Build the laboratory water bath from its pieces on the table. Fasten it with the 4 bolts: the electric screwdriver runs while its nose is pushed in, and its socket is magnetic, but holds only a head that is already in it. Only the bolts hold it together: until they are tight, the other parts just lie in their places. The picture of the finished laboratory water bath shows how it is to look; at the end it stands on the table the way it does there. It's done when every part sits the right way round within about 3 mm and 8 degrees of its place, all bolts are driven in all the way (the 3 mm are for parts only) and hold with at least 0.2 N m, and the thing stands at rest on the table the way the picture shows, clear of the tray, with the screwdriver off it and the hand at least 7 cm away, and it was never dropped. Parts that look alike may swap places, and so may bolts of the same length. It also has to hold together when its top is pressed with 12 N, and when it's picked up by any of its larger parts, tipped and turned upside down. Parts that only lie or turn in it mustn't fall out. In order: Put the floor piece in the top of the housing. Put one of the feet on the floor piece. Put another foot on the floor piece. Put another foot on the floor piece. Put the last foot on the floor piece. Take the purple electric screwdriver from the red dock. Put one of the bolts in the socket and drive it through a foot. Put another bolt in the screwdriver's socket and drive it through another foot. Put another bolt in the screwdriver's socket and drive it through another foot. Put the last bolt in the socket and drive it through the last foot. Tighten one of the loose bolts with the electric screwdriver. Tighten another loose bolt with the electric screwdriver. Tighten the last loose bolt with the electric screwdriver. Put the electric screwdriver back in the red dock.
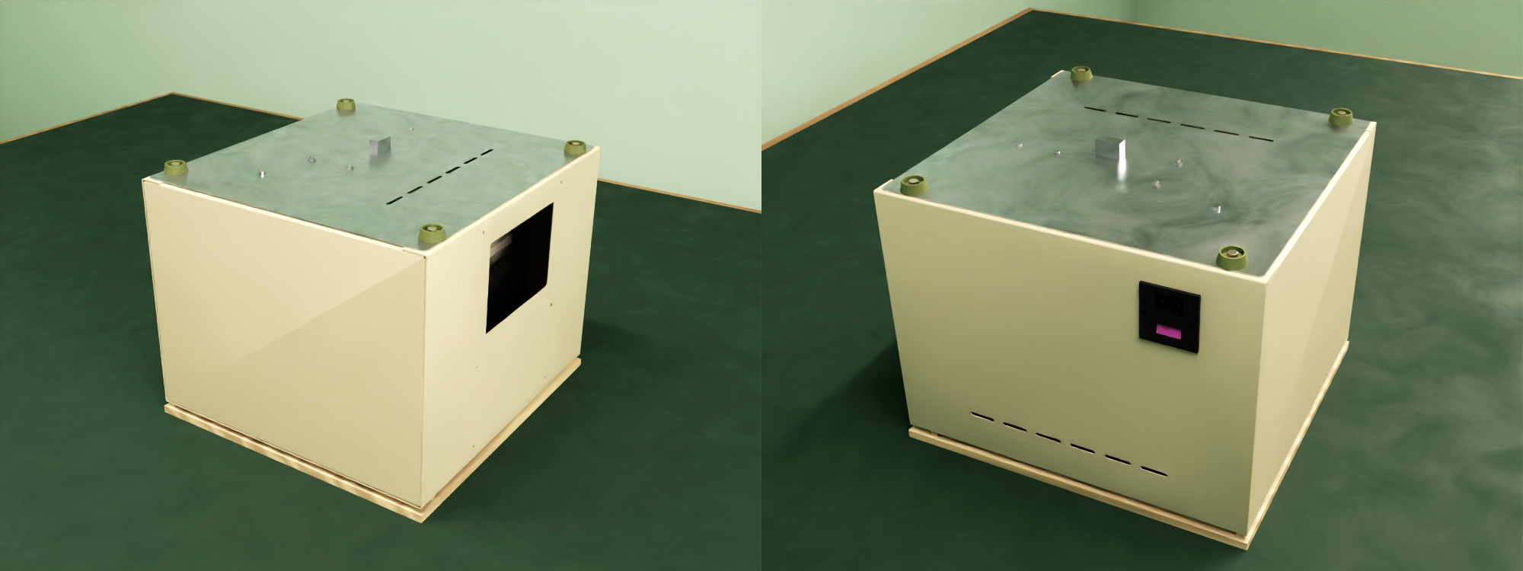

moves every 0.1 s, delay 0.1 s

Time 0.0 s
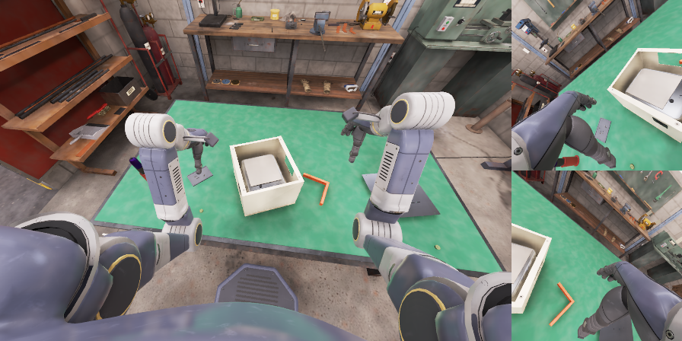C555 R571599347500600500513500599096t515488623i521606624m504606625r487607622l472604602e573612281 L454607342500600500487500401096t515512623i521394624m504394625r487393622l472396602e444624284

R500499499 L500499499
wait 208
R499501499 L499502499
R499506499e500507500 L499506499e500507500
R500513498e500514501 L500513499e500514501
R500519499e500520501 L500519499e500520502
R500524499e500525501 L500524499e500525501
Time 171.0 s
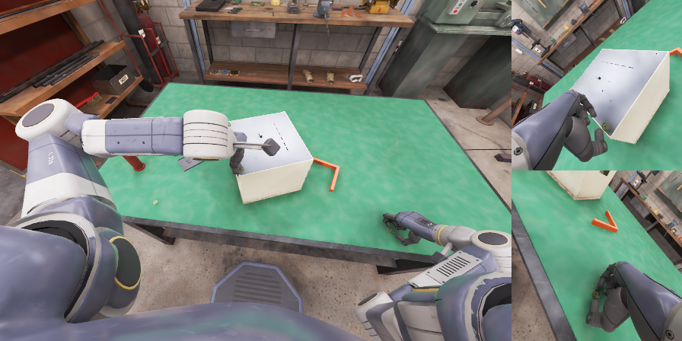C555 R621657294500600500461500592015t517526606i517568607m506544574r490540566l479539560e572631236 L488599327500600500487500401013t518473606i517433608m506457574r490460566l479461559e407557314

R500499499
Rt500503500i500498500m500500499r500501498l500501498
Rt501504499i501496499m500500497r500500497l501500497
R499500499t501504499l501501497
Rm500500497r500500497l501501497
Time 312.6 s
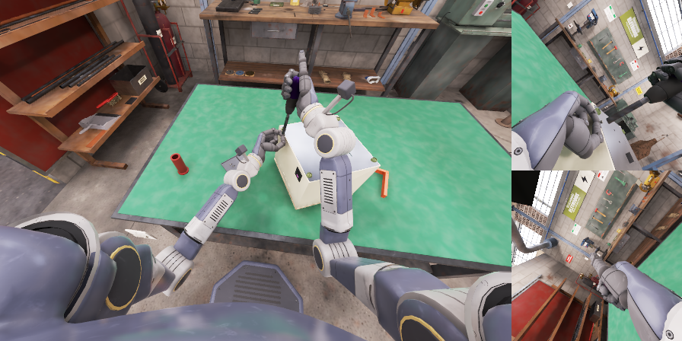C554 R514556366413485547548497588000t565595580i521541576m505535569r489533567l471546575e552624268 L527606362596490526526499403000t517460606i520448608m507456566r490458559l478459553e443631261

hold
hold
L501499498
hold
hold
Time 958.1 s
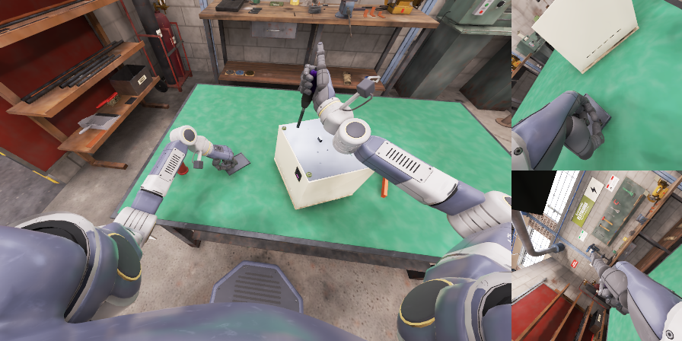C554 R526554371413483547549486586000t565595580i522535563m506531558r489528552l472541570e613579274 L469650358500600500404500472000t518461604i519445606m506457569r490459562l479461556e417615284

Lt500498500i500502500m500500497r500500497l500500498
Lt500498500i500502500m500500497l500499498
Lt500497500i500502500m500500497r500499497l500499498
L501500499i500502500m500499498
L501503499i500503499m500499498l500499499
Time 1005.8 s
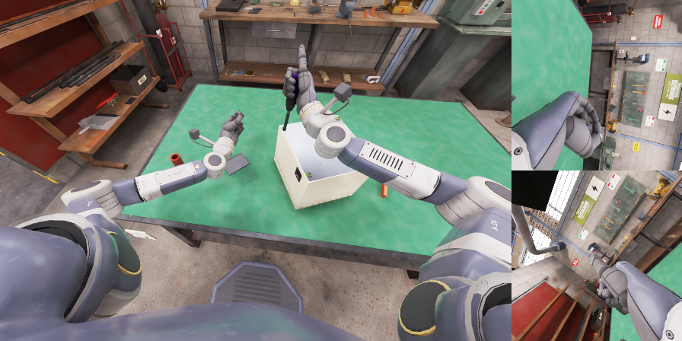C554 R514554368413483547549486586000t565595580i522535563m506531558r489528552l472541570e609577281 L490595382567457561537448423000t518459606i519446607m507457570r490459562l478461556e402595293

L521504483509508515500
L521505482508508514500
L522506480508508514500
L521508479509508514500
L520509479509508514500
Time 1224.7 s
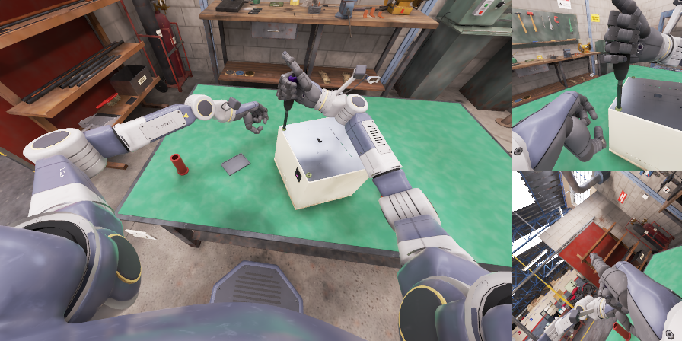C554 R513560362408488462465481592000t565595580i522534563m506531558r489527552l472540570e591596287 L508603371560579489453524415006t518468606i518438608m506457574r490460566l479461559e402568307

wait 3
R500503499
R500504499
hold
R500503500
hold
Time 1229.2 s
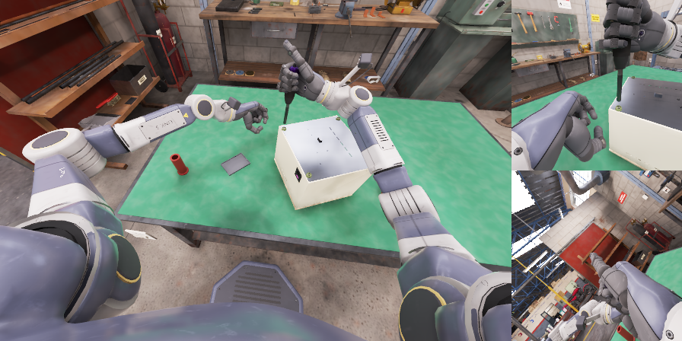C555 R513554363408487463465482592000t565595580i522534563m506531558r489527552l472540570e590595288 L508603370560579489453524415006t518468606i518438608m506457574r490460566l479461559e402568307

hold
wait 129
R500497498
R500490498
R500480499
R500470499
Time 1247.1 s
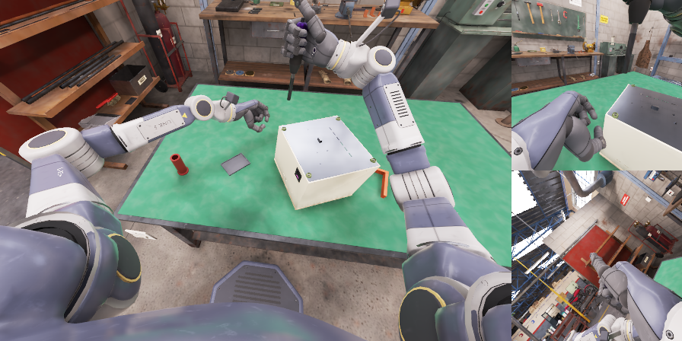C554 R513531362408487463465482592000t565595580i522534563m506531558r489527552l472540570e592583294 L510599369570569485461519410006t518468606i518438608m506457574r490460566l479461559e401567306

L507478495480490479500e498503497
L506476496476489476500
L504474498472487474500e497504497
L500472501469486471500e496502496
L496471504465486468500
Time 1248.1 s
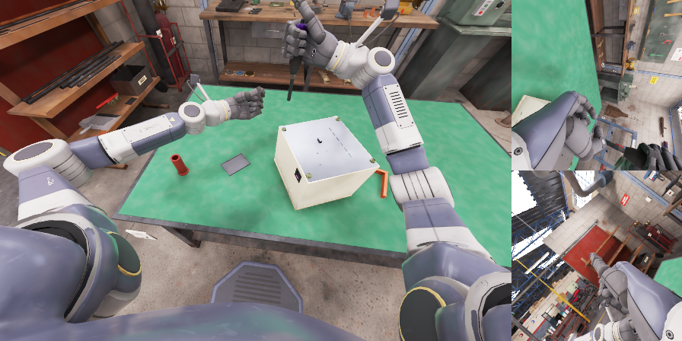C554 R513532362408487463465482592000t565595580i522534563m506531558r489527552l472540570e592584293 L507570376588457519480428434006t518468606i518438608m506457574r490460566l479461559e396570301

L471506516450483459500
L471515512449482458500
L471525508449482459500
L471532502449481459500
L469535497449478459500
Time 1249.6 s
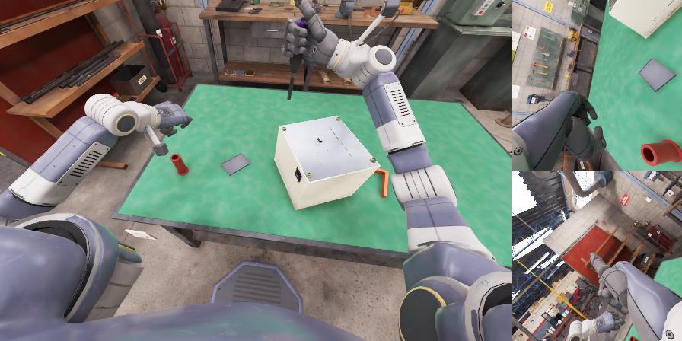C554 R513531363408487463465482592000t565595580i522534563m506531558r489527552l472540570e592582294 L431599360477591534433510426006t518468606i518438608m506457574r490460566l479461559e380580266

L479495463484483485500
L484494466486486487500e499506484
L488493469488489489500
L491494474490491491500
L494495479492493494500e501503493
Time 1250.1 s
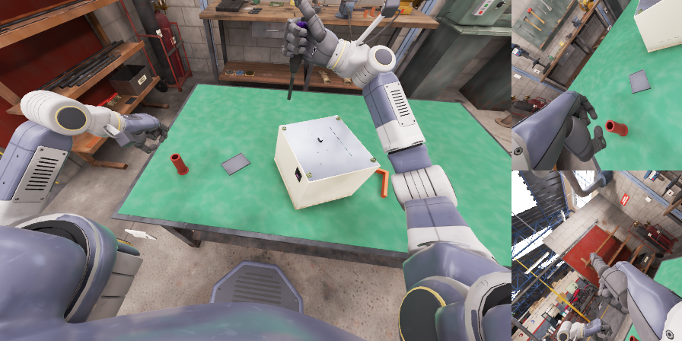C554 R513531363408487463465482592000t565595580i522534563m506531558r489527552l472540570e592582294 L423597342494600508454504411006t518468606i518438608m506457574r490460566l479461559e379583257

L496496484495496496500
L498498490497498497500
L500499495498499499500
L500499498
L500499499500500500500
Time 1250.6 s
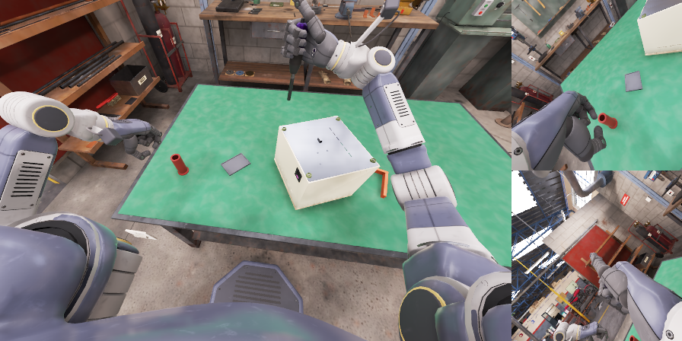C554 R513531363408487463465482592000t565595580i522534563m506531558r489527552l472540570e592583294 L422597336500600500460500408006t518468606i518438608m506457574r490460566l479461559e380585253

hold
L501499499
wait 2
B500502500
B500508500
B500518500
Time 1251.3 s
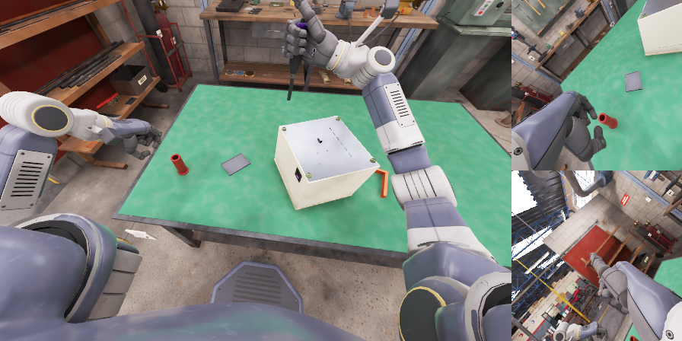C554 R513531363408487463465482592000t565595580i522534563m506531558r489527552l472540570e592583294 L422597336500600500460500408006t518468606i518438608m506457574r490460566l479461559e379585253

B500529500
B501539500
B501547500
B501553500
B501558499
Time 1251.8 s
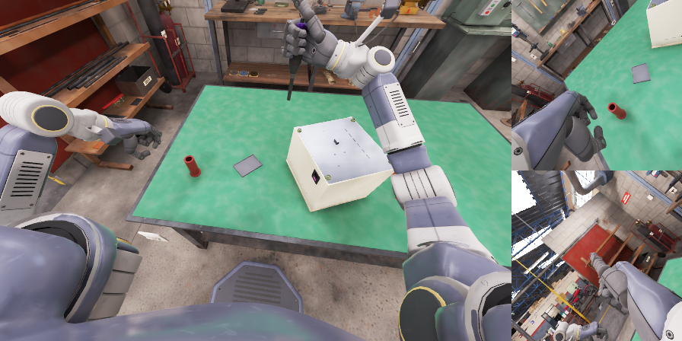C555 R508533364408487462465482592000t565595580i522534563m506531558r489527552l472540570e588584296 L417598337500600500461500408006t518468606i518438608m506457574r490460566l479461559e375586254

B501561499
B500561500
B500560500
B501557500
B501552500
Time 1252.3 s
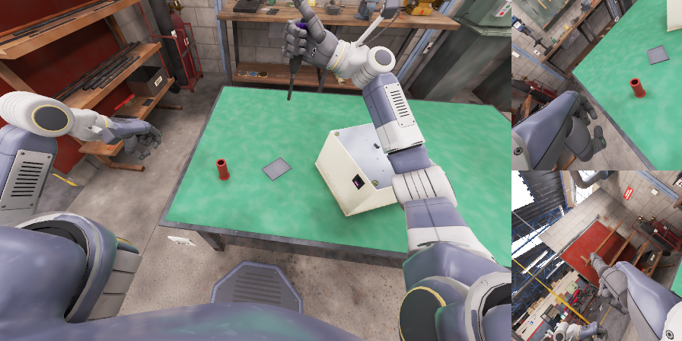C555 R508535364408487462465482592000t565595580i522534563m506531558r489527552l472540570e588586295 L417601337500600500460500408006t518468606i518438608m506457574r490460566l479461559e376589254

B501545500
B500536500
B500527500
B500516500
B500506499
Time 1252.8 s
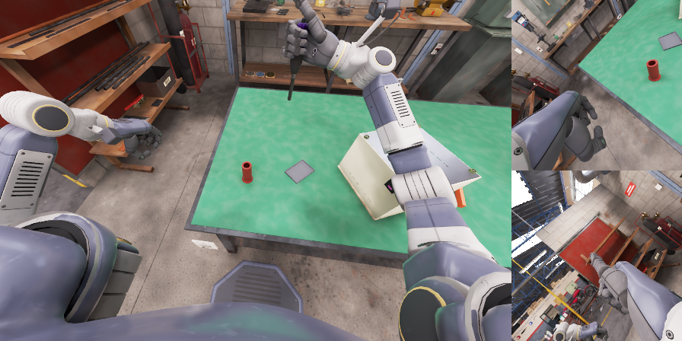C555 R510535364409487462464482592000t565595580i522534563m506531558r489527552l472540570e591586296 L419600337501600500461500408006t518468606i518438608m506457574r490460566l479461559e379588253

hold
hold
hold
hold
hold
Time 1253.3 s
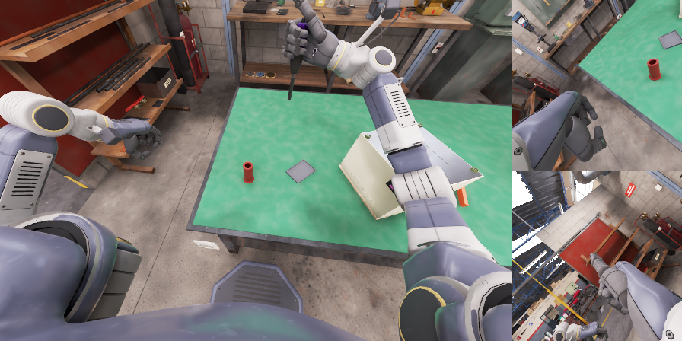C555 R511535364409486462464482592000t565595580i522534563m506531558r489527552l472540570e590586296 L420600337500600500461500408006t518468606i518438608m506457574r490460566l479461559e378588254

hold
hold
hold
hold
hold
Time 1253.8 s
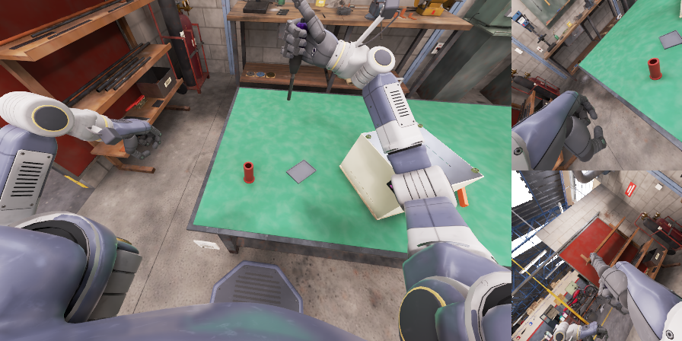C555 R511528367409487461464482591000t565595580i522534563m506531558r489527552l472540570e592579299 L420593339500600500461500408006t518468606i518438608m506457574r490460566l479461559e380581256

hold
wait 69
R500498498
R496495496500501500500
R491496492500502500500
R484510487501504499500
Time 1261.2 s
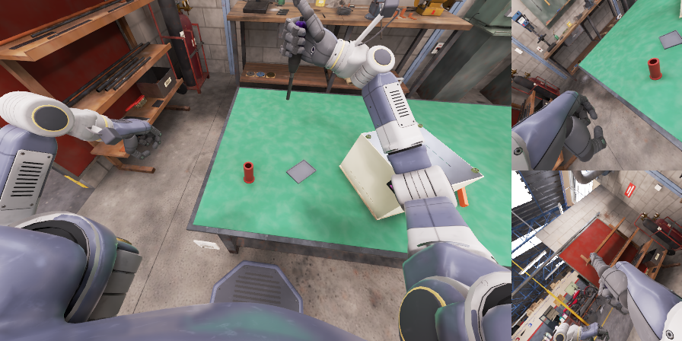C555 R510527366408486462465482592000t565595580i522534563m506531558r489527552l472540570e592579299 L420593339500600500461500408006t518468606i518438608m506457574r490460566l479461559e380581256

R477524484501506499500
R472533483500506500500
R471536483500506500500e496527485
R472537484500506499500
R473538484500506499500
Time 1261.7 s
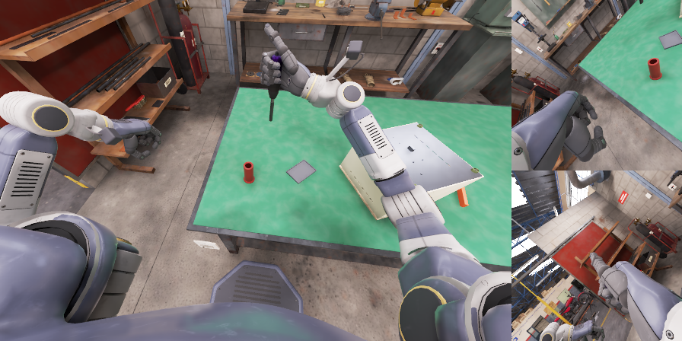C555 R496543359405487472475482595000t565595580i522534563m506531558r489527552l472540570e591591293 L420593339500600500461500408006t518468606i518438608m506457574r490460566l479461559e380581256

R473539482500506499500e491525484
R473538482500506499500e490524484
R476538484501505499500e488524483
R480537487501504500500
R485532490500504500500e486521483
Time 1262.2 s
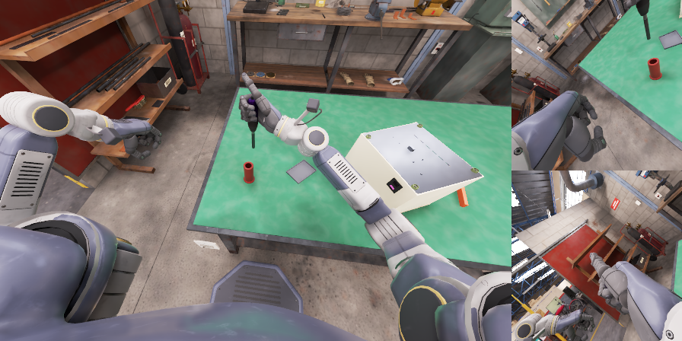C555 R481564351402487482485482597000t565595580i522534563m506531558r489527552l472540570e585605284 L420593339500600500461500408006t518468606i518438608m506457574r490460566l479461559e380581256

R490525493500503499500
R496519496
R500513498
R501507499
hold
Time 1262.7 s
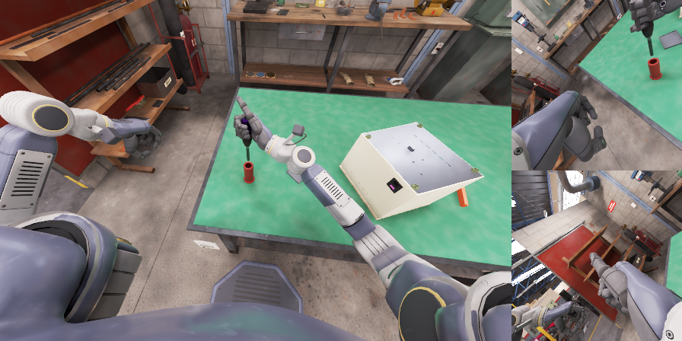C555 R477576349402487486488482598000t565595580i522534563m506531558r489527552l472540570e579614276 L421593340500600500461500408006t518468606i518438608m506457574r490460566l479461559e380581256

hold
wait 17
R501500498
R501502498
R501504498
R500505499
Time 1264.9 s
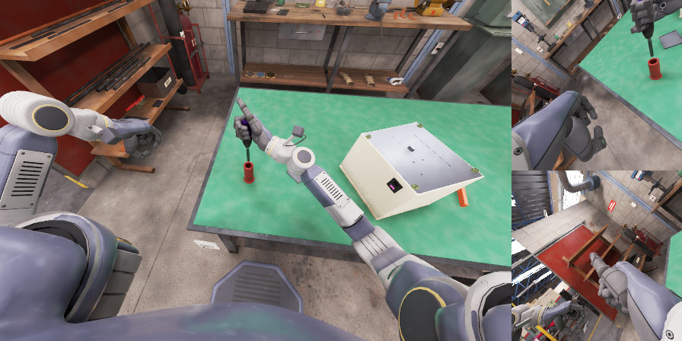C555 R477577349402487486488482598000t565595580i522534563m506531558r489527552l472540570e578615275 L420593340500600500461500408006t518468606i518438608m506457574r490460566l479461559e380581256

R500505499
R500504498
R501504498
R501505498
R501505498
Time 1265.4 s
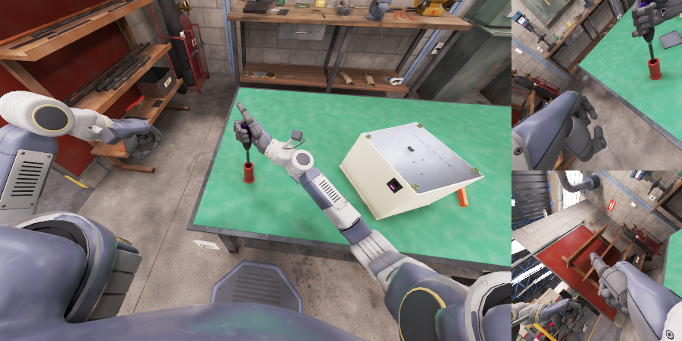C555 R477580349402488486488482598000t565595580i522534563m506531558r489527552l472540570e576617273 L420593340500600500461500408006t518468606i518438608m506457574r490460566l479461559e380581256

R500504498
R500504498
R501505498
R502505498
R502504499
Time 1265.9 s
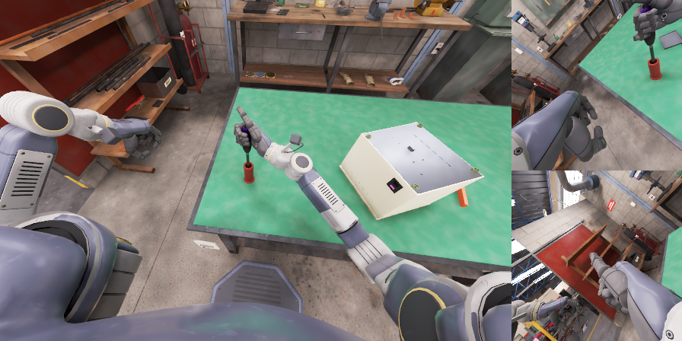C555 R477583349402487486488482598000t565595580i522534563m506531558r489527552l472540570e575618271 L420593340500600500461500408006t518468606i518438608m506457574r490460566l479461559e380581256

R502504499
R501505499
R501505499
R500504498
R500502498
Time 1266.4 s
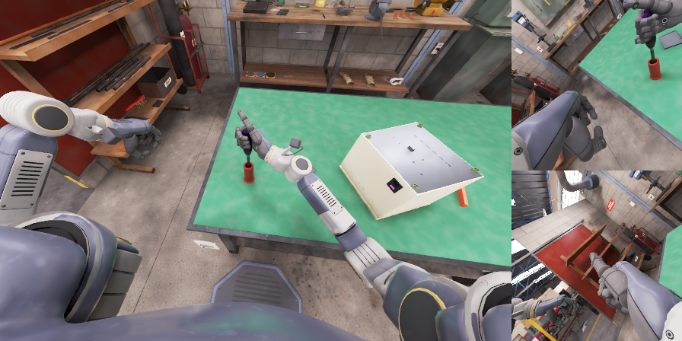C555 R477586349402488486488482598000t565595580i522534563m506531558r489527552l472540570e573620269 L420593340500600500461500408006t518468606i518438608m506457574r490460566l479461559e380581256

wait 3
R501499499
hold
R501502499
R501508499
R500514500e496503495
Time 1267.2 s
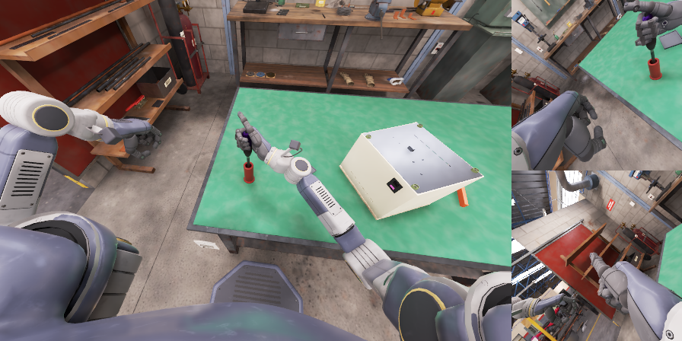C555 R477588349402487486488482598000t565595580i522534563m506531558r489527552l472540570e573620268 L421593340500600500461500408006t518468606i518438608m506457574r490460566l479461559e380581256

R500517500
R501519500
R501519499
R501517499
R501515499
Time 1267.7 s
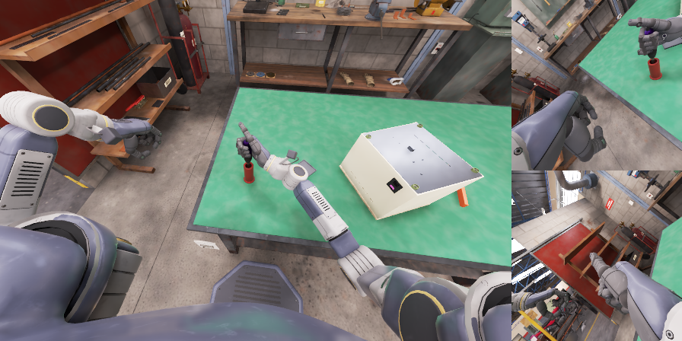C555 R477598349402487486488482598000t565595580i522534563m506531558r489527552l472540570e569622265 L421593340500600500461500408006t518468606i518438608m506457574r490460566l479461559e380581256

R501511498
hold
R501500499
hold
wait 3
R501500499
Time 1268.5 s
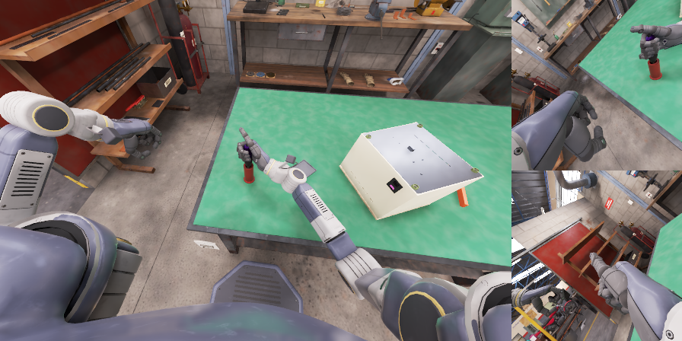C555 R477602349402488486488482598000t565595580i522534563m506531558r489527552l472540570e567623263 L421593340500600500461500408006t518468606i518438608m506457574r490460566l479461559e380581256

R501502499
R500503499
R500503499
R501503499
R501504498
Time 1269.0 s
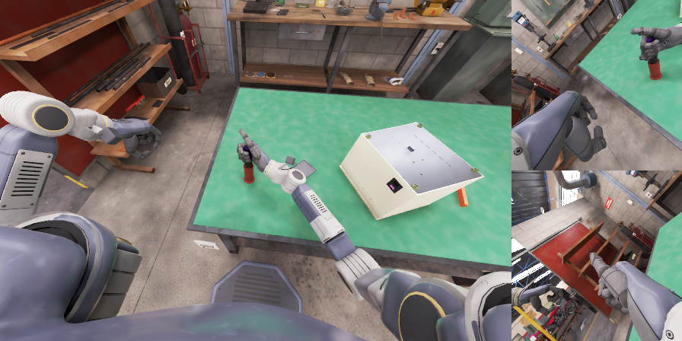C555 R477604349402488486488482598000t565595580i522534563m506531558r489527552l472540570e567623263 L421593340500600500461500408006t518468606i518438608m506457574r490460566l479461559e380581256

R500504498
R500504499
R501504499
R501503499
R501504499
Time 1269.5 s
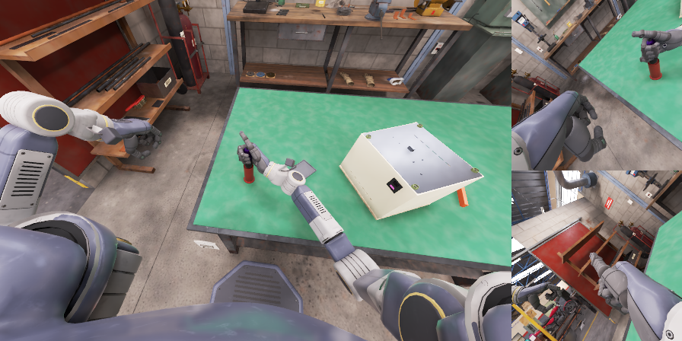C555 R477606349402488485488482598000t565595580i522534563m506531558r489527552l472540570e566624262 L421593340500600500461500408006t518468606i518438608m506457574r490460566l479461559e380581256

R501506499
R501499499500500500500
hold
hold
hold
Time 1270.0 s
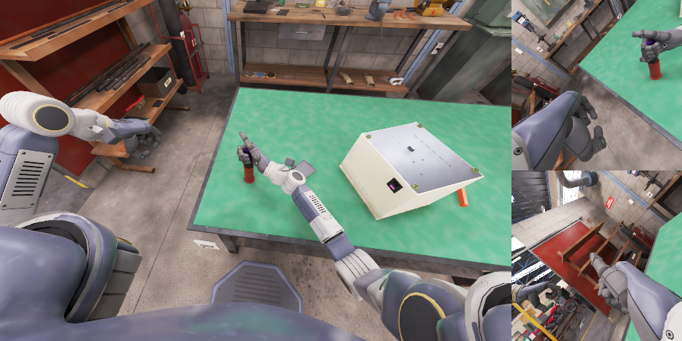C555 R477606349402489485487481597000t565595580i522534563m506531558r489527552l472540570e566624263 L421593340500600500461500408006t518468606i518438608m506457574r490460566l479461559e380581257

R501499499
hold
Ri500501496m499501496r500501496
Ri500501503m499502504r500501505l500501502
Ri500512524m499511529r500509528l499509509
Ri501536539m500535548r499530546l497521519
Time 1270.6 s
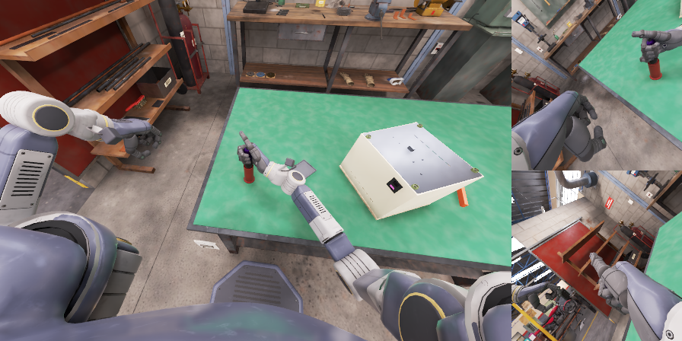C555 R477606349402488485488481597000t565595580i522534564m505530558r489527553l472540570e566624263 L421593340500600500461500408006t518468606i518438608m506457574r490460566l479461559e380581256

Ri501540533m500546542r498546542l497521516
Ri501534516m500540523r498541525l498516510
Ri501516504m500521508r499522509l499508504
Ri500507501m500511503r499510503l499506502
hold
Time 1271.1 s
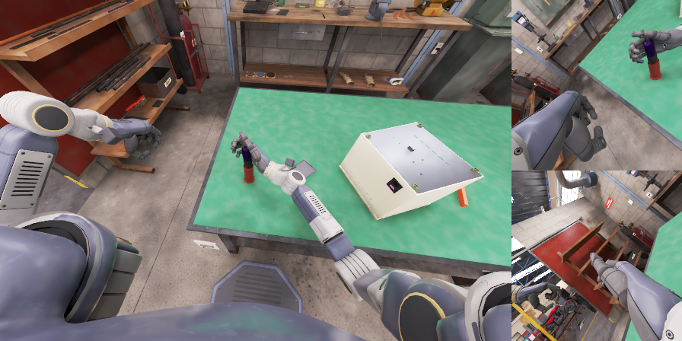C555 R477606349402488485488481597000t565595580i523578604m505579610r487574605l469564590e566624263 L420593340500600500461500408006t518468606i518438608m506457574r490460566l479461559e380581256

hold
Rr500501500
R502499499
R507499503
R513499507
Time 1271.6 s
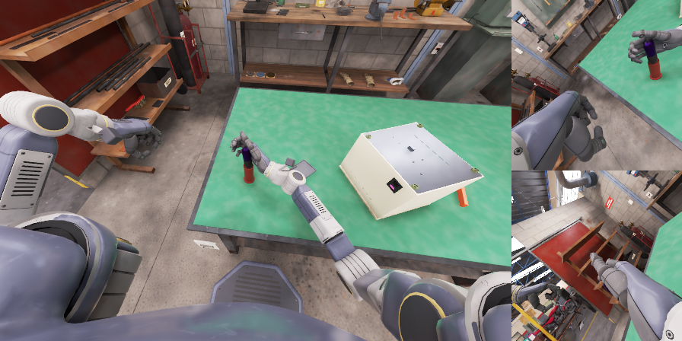C555 R478606349402488485487481597000t565595580i523580605m505584611r487578606l468568591e566624263 L420593340500600500461500408006t518468606i518438608m506457574r490460566l479461559e380581256

R517498511
R519498512
R520498512
R520496512
R521491513
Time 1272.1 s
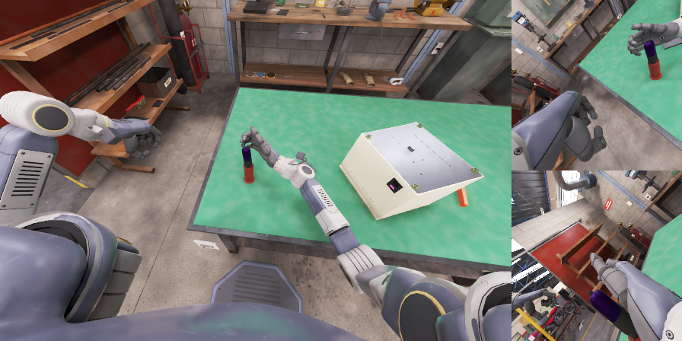C555 R487606356402488485488481597000t565595580i523580605m505584611r487578606l468568591e568622266 L421593340500600500461500408006t518468606i518438608m506457574r490460566l479461559e380581256

R522487515
R522483515
R519482514e512490514
R515485510
R510490506
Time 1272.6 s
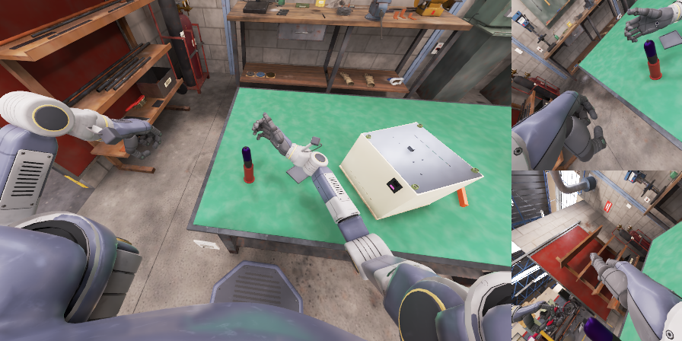C555 R498598364402488485488481597000t565595580i523580605m505584611r487578606l468568591e573618272 L420593340500600500461500408006t518468606i518438608m506457574r490460566l479461559e380581256

R505494502
hold
hold
hold
hold
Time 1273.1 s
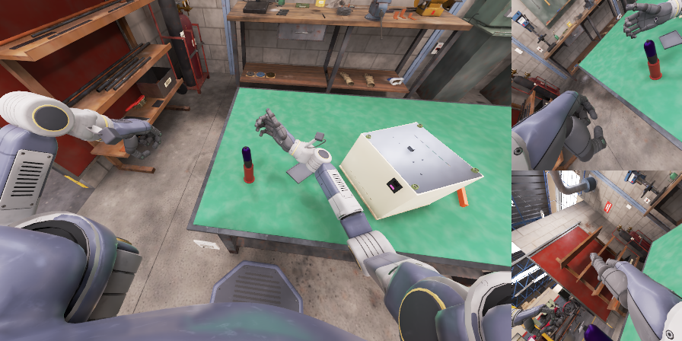C555 R499596365402488485488481597000t565595580i523580605m505584611r487578606l468568591e575617274 L420593340500600500461500408006t518468606i518438608m506457574r490460566l479461559e380581256

hold
hold
hold
hold
hold
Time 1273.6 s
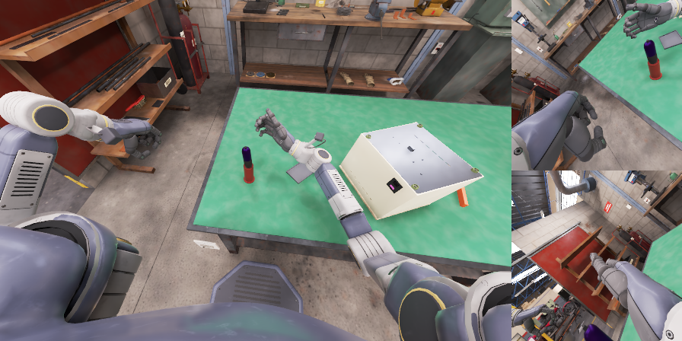C555 R499596365402488485488481597000t565595580i523580605m505584611r487578606l468568591e575617274 L420593340500600500461500408006t518468606i518438608m506457574r490460566l479461559e380581256

done
